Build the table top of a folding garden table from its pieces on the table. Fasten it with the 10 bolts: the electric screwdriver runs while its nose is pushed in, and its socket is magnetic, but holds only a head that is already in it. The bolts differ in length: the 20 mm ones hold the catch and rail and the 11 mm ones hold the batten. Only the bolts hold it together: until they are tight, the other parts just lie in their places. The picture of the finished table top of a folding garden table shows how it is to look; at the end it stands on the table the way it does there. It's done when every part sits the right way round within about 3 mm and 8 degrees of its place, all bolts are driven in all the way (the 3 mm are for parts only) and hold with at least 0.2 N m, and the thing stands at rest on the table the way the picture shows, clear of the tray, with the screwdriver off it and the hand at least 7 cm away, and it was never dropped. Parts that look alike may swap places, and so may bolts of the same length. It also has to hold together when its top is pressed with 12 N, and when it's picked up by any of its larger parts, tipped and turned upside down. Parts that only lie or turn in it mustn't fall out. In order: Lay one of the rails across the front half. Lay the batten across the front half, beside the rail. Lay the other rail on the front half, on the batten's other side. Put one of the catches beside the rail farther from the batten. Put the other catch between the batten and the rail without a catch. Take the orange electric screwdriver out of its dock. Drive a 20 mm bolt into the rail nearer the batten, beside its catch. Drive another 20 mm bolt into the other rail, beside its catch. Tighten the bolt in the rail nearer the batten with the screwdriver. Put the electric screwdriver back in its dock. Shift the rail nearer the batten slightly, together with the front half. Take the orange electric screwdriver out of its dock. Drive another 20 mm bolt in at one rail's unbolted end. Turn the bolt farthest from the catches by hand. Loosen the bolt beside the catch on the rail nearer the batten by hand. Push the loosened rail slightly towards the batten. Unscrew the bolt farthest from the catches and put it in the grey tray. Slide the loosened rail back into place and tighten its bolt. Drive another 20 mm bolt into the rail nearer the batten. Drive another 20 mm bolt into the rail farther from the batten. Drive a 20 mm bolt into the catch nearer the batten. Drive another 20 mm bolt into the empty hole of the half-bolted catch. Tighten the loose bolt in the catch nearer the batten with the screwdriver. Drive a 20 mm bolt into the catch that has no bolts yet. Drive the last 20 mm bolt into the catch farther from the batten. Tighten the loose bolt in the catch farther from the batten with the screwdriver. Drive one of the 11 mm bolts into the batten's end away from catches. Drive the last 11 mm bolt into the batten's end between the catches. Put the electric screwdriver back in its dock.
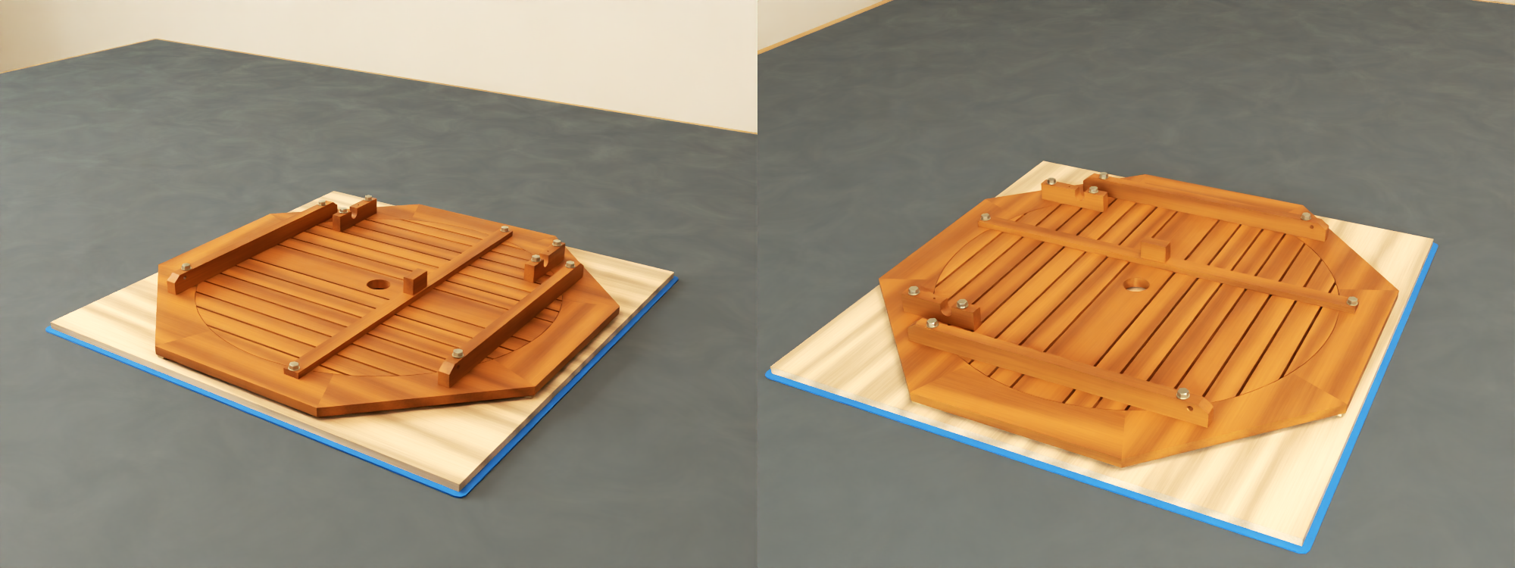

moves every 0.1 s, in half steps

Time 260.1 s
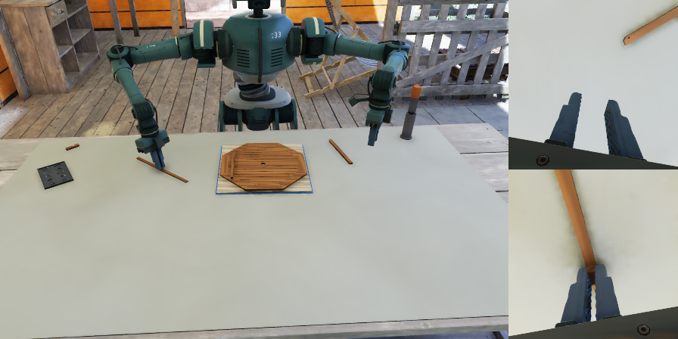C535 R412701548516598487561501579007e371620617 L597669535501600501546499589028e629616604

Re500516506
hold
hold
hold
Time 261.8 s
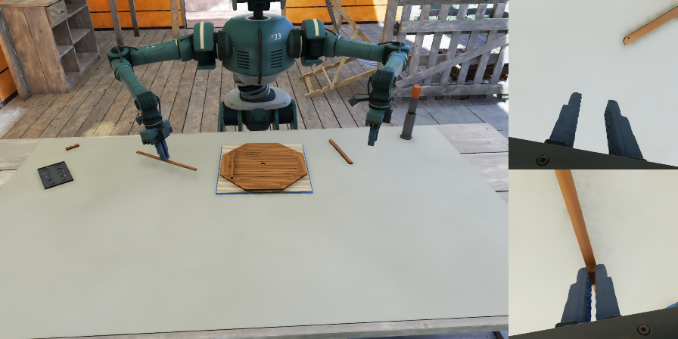C535 R419691549518598491543501590007e371622617 L597669535501600501546499589028e629618604

R576470502502444500500
R582478502500440500500
R586482502500440500500
R588486504500440500500
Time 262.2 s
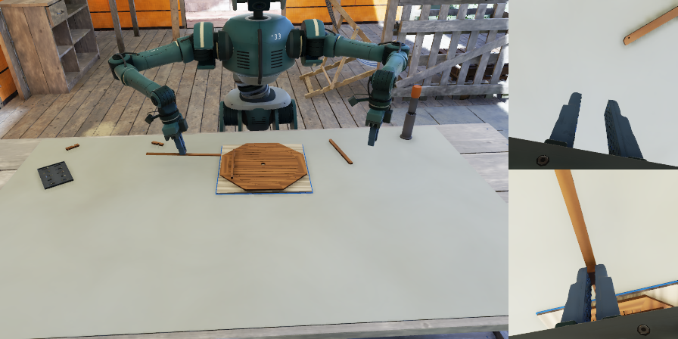C535 R437685549520598500500500600007e376625605 L597669535501600501546499589028e629618604

R590488502500440498500
R590490502500440498500
R588492502500440500500
R586494504500440500500
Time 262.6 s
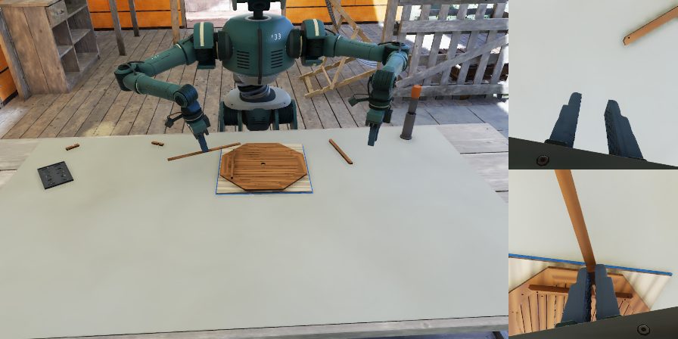C535 R456683550518598509455500589007e386630589 L597669535501600501546499589028e629617604

R584498502500440500500
R582502502500442500500
R582502502500442500500
R582504502500440500500
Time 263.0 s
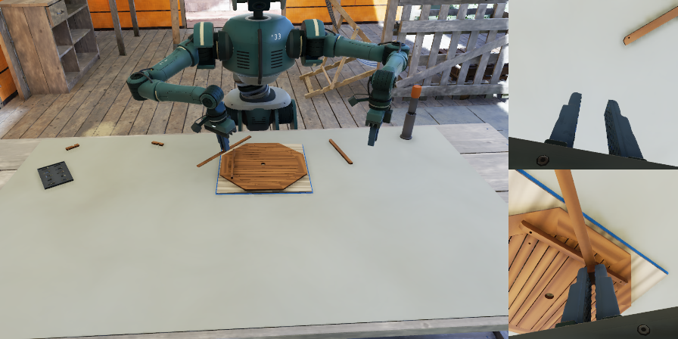C535 R474683550512598516421500561007e401633575 L597669535501600501546499589028e629617604

R582506502500440500500
R578512502498442500500
R572520502498446500500
R560528501500454498500
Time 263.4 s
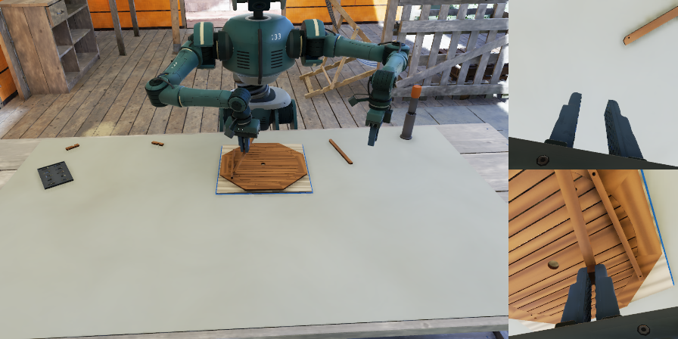C535 R491686550504598519402500521007e419634565 L597669535501600501546499589028e629617604

R544534500500462498500
R524536499500476500500
R510534500500488500500
R504524500
